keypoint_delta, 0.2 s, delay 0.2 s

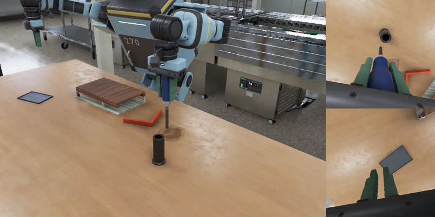R -625 366 1479, 0 100 0, 62 0 -79, 12. L 10 376 860, 1 100 1, -81 0 59, 34. Base. Camera 619, 0 44 90, 100 0 0

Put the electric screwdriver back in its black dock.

R499500502501500499501500499 L499498502512500491490500507 B513521490
